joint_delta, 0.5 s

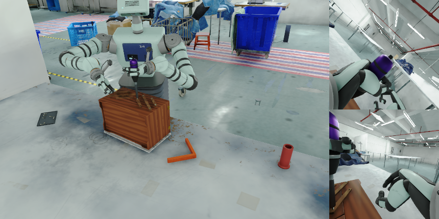R joints 88 46 -61 86 65 -42 90, 679 4 257, 18 68 -72, 96 3 26, 4, tips 15 27 91, 15 52 91, 6 36 62. L joints 56 31 -14 104 52 -46 114, 641 55 357, 27 -96 6, -96 -26 3, 0, tips 11 -37 96, 17 -27 97, 5 -37 69. Torso joints 180. Base. Camera 1683 390 750, -86 -13 -49, -13 99 -4

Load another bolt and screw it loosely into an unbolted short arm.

R500499500498501501499501t500500500i500500500m500500500 L494504499499503506493500t514485494i504518485m500501493 B500500500
